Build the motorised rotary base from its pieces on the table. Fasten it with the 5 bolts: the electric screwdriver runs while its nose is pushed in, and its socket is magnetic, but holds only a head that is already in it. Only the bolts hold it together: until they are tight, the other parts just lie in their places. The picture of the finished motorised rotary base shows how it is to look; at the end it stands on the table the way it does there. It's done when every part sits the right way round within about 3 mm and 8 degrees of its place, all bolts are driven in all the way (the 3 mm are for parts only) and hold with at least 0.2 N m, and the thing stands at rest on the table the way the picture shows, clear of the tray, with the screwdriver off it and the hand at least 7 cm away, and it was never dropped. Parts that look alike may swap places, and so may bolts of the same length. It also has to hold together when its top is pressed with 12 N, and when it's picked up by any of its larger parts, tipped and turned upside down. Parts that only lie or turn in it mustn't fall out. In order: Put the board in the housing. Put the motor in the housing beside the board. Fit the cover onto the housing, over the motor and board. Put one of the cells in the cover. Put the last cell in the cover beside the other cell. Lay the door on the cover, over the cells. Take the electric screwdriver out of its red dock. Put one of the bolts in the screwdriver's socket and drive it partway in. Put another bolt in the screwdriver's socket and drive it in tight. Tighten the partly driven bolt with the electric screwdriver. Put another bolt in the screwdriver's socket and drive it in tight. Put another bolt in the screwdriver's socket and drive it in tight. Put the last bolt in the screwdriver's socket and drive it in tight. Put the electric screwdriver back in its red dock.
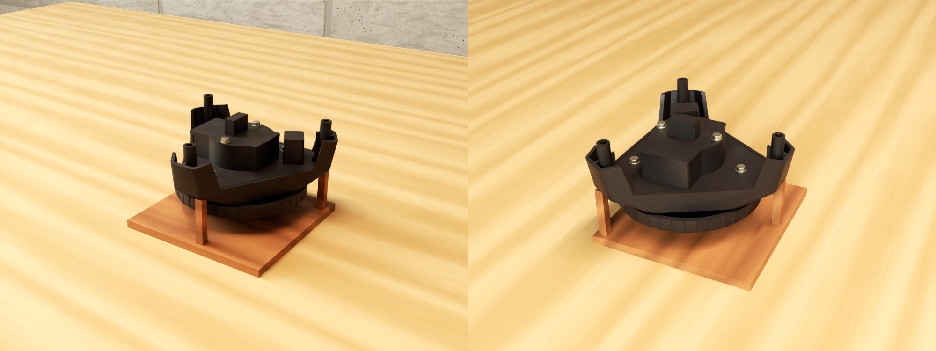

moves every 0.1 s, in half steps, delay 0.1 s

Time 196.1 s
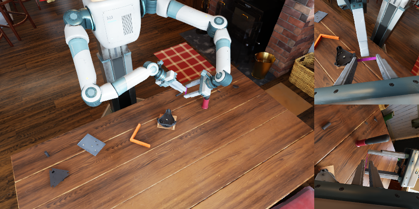C548 R536747495573568504566432467014e413709453 L539749496435569533519473594061e582674554

R512510501
R507506500
hold
hold
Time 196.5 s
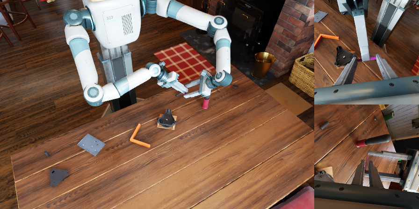C548 R539749495573569504566432467014e415710454 L539749496435569533519473594061e582674554

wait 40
R496500502
R496502502
hold
hold
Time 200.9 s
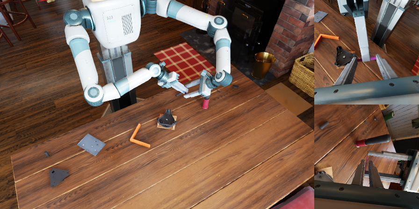C548 R539749495573568504566432467014e415710454 L539749496435569533519473594061e582674554

hold
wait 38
R497498500500498500496
hold
R497498500500500500497
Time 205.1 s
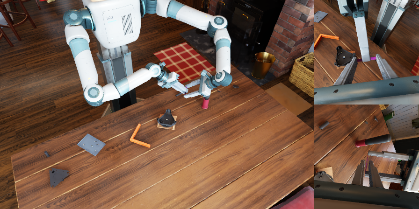C548 R539749496573568505566432467010e415710454 L539749496435569533519473594061e582674554

hold
R497498500500500500497
hold
hold
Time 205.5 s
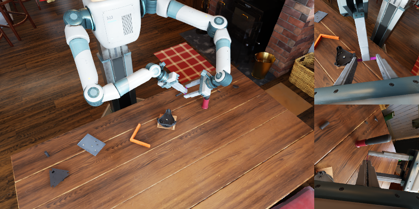C548 R539749495573569505566432467002e415710454 L539749496435569533519473594061e582674554

hold
hold
R497498500498500499505
hold
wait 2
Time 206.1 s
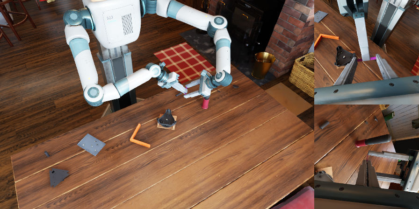C548 R539749495573568505566432468002e415710454 L539749495435569533519474594061e582674554

hold
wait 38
L497498500500500500507
hold
hold
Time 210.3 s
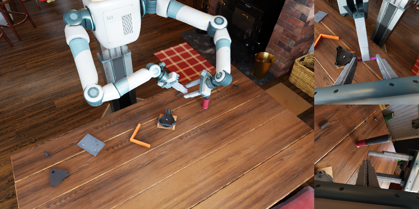C548 R539749495573568505566432468002e415710454 L539749496435569533519474594068e582674554

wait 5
L497496500
L503492500
L509484494
L523470489
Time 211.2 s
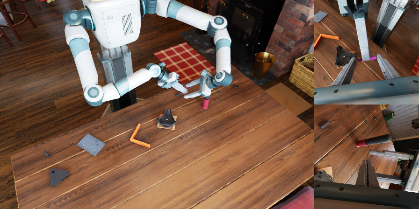C548 R539749495573568505566432468002e415710454 L539749495435569533519474594068e582674554

R494498501502502501500 L534460487502496497497
R491504496506506505500 L547454497508488489500
R485512490513512509500 L555456510517476480500e510456510
R475524477522524518500 L564458531526462467497
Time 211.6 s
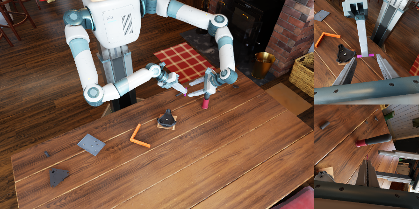C548 R539750495572569505566434466002e415710454 L545743494436570532515471594065e582672554

R463536469531536529500 L568462546534448460500
R453546459536548538500 L571466559535440454497
R447552454540556544500e509500501 L572470561535434454500
R445554450539562545500 L571476563535432454497e525444575
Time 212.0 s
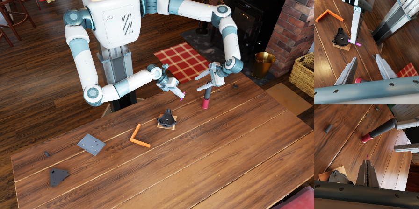C548 R534755491563577504567448446002e414711454 L555738500443577528486456589059e587662562

R443554449536564546500e515502506 L571482563533428455500
R441554448532568545500 L569488565531428456497e518452574
R440558450527570544500 L568496563528426458500
R442552446523572544500 L568502563525426459497
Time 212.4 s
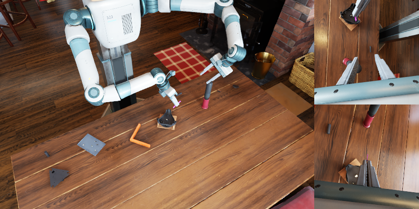C548 R524765482540592503548482414002e416712456 L569735511455586522438451561053e591654576

R441552448517572544500 L569512562522424462500
R441550448515574545500 L569524562520424462497e507486569
R443550449509574543500 L568534559517424463500
R448550455505564538500 L565548557514426466497
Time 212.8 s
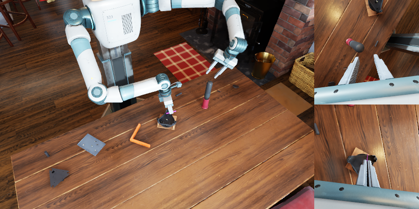C548 R515774473517599502511500401002e419712458 L580738521466593516410463523047e593649589

R458544465501550530500 L562562554512428469500
R472536477500534520500 L555582550510434473497
R484526488 L551596546506438475500e503544537
R491516496499508504500e509502509 L547606544505442476497
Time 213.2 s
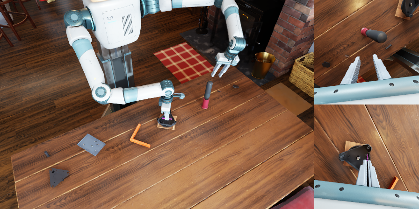C548 R509781468501600501483501401002e423714460 L591749529477597512404479483041e594651599

L547610544502442477500e501546526
Re504494505 L547612544501442478497
L549616545498442479500e499560526
Re505492503 L550612543498440479497
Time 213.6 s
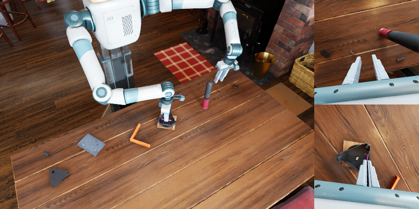C548 R509783467500600501481500402002e424716460 L599767536485599507413491452035e594658604

L549614545497440480500e497562518
L548608542496442482497
L544604539496446482500
R497498500 L535582533493456485497
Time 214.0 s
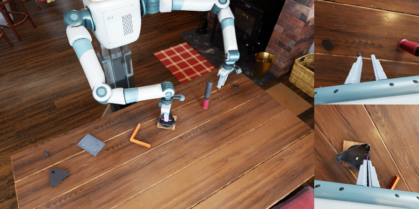C548 R509783467500600500481500402002e424715461 L607786543494600503433498426029e594666607

L524558522495470489500
L512532514497482493497
L504514508498492496500
hold
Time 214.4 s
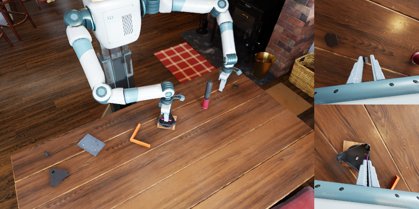C548 R509783467500600500481500402002e424715461 L611796547499600500446500416023e593671608

L499498502
hold
hold
L497496500500500500503
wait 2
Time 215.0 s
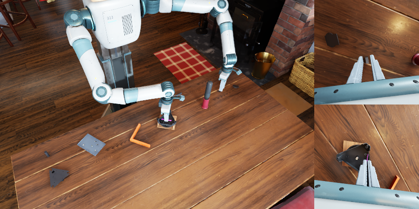C548 R509783467500600500481500402002e424715461 L612796547500600500447500415023e593671608

L497498500500500500497
hold
hold
hold
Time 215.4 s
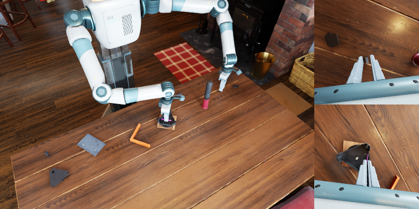C548 R509783467500600500481500402002e424715461 L611796547500600500447499415023e593671608

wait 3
L497496500501500498503
hold
L497496500500500500497
hold
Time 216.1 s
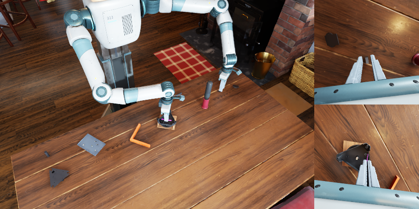C548 R509783467500600500481500402002e424715461 L611796547500600500447500415026e593671608

hold
hold
hold
hold
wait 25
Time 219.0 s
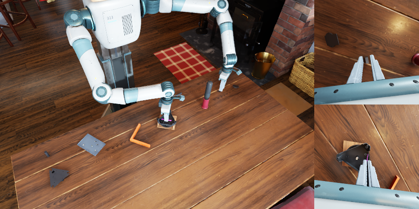C548 R509783467500600500481500402002e424715461 L611796547500600500447500415023e593671608

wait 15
R497500500497500500500
R497504500494500498500
R496510502491500499500
R496518502491500499500
R496526502493500500500
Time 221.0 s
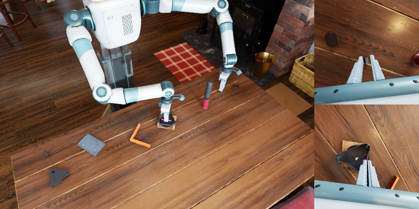C548 R509784467500600497481497402002e424715461 L611796547500600500447500415023e593671608

R497532500
R497532500
R497528498498500499500
R497520500
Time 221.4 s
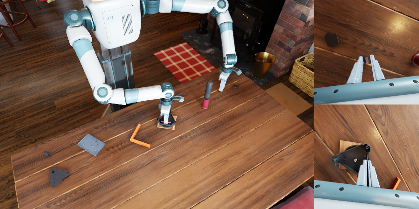C548 R509788467500600495481495402002e424717462 L611796547500600500447500415023e593671608

R497512500
hold
hold
hold
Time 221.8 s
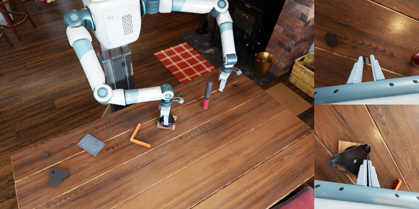C548 R509791467500600495481495402002e423718463 L611796547500600500447500415023e593671608

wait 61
R498500503
hold
hold
R497500500
R497500500
hold
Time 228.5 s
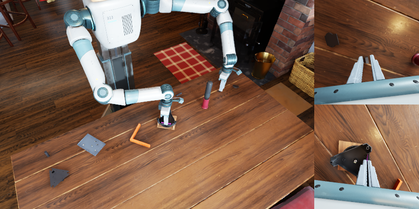C548 R509792467500600495481495402002e424718463 L611796547500600500447500415023e593671608

R497500500
hold
R497500500
R497500500
hold
R498500499
hold
R497500500
R497502500
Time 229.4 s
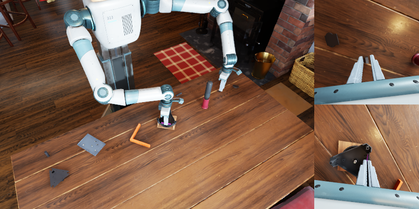C548 R509792467500600495481495402002e424719463 L611796547500600500447500415023e593671608

hold
R497504500
hold
hold
R497506500
R497498500
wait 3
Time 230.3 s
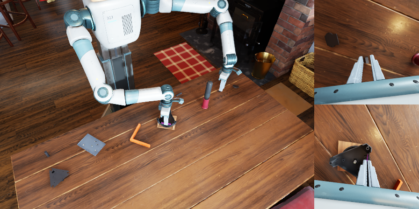C548 R509792467500600495481495402002e424719463 L611796547500600500447500415023e593672608

hold
hold
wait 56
R497498500500500500514
R497498500500500500507
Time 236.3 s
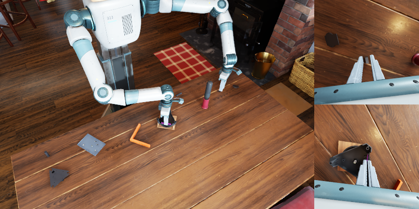C548 R509792467500600495481495402002e424719463 L611796547500600500447500415023e593671608

hold
hold
hold
hold
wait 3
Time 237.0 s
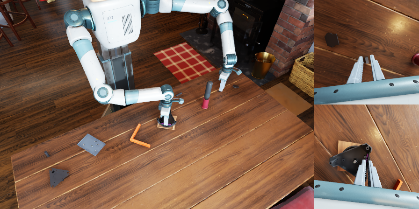C548 R509792467500600495481495402008e424719463 L611796547500600500447500415023e593671608

hold
hold
hold
hold
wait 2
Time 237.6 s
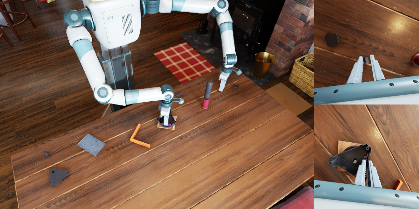C548 R509792467500600495481495402008e424719463 L611796547500600500447500415023e593671608

hold
hold
hold
hold
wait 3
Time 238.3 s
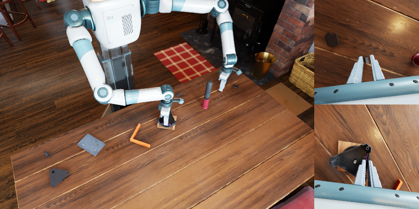C548 R509792467500600495481495402008e424719463 L611796547500600500447500415023e593671608

hold
hold
hold
hold
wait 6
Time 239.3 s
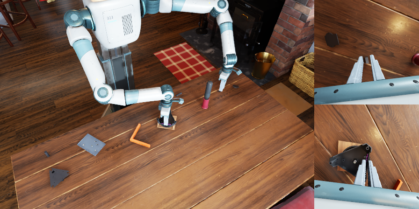C548 R509792467500600495481495402008e424719463 L611796547500600500447500415023e593671608

hold
hold
hold
hold
hold
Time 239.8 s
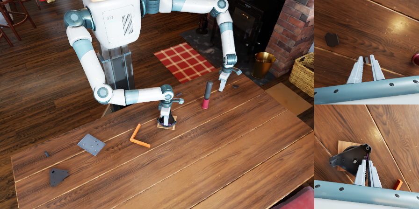C548 R509792467500600495481495402008e424719463 L611796547500600500447500415023e593671608

hold
hold
hold
hold
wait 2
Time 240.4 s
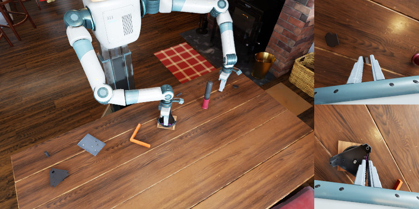C548 R509792467500600495481495402008e424719463 L611796547500600500447500415023e593671608

hold
hold
hold
hold
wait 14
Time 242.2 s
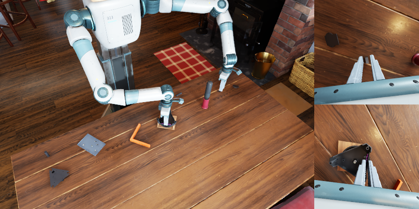C548 R509792467500600495481495402008e424719463 L611796547500600500447500415023e593671608

hold
hold
hold
hold
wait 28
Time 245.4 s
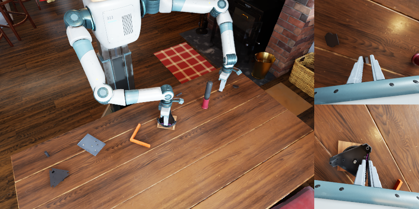C548 R509792467500600495481495402008e424719463 L611796547500600500447500415023e593671608

hold
hold
hold
hold
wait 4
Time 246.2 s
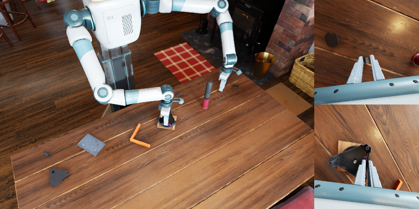C548 R509792467500600495481495402008e424719463 L611796547500600500447500415023e593671608

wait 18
R499496502
R499492502
R499482502
R497468500
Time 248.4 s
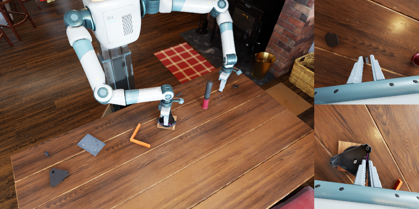C548 R509792467500600495481495402008e424718463 L611796547500600500447500415023e593671608

R497456500
R497446500
R496448502
R497458500
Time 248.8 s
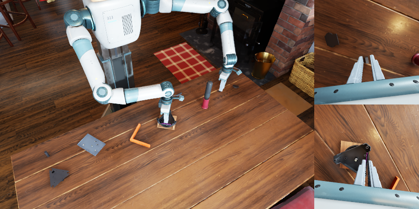C548 R509785467500600495481495402008e424716461 L611796547500600500447500415023e593671608

R499472502
hold
hold
R496496502
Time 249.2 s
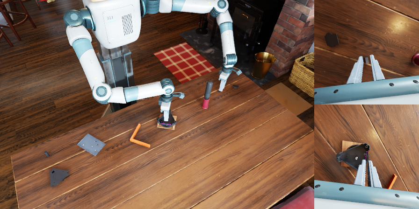C548 R509781467500600495481495402008e424714460 L611796547500600500447500415023e593671608

hold
hold
R497498500
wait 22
L497498500
L497500500
L497502500
L497506500
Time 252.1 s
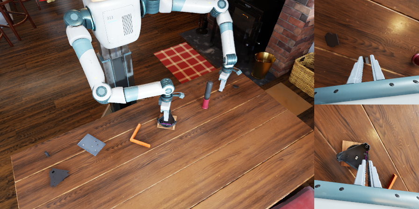C548 R509781467500600495481495402008e424714460 L611796547500600500447500415023e593672608

L497508500500498500500
L497510500
L497510500501498498500
L497510500
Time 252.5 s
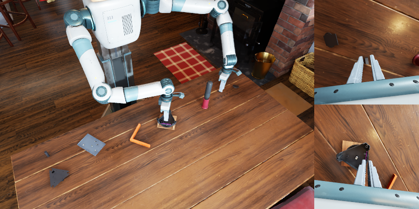C548 R509781467500600495481495402008e424714460 L611798546499600500447500415023e593672607

L499512502
L499512502
L499512502
L497512500
